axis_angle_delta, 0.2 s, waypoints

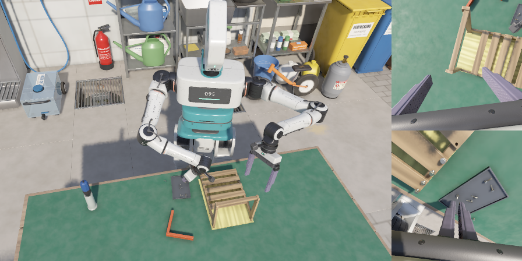R 333 -97 44, -28 -35 -89, 78 -63 0, 8. L 489 234 280, 29 -12 -95, -77 -62 -16, 116. Base. Camera 1306 -53 1395, -71 0 -71, -5 100 4

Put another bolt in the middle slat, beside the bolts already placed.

right position: 0.0 0.0 -0.2; rotation: -0.76 0.65 0.00 1.1; gripper: 0.9
base: 0.0 0.0 0.0
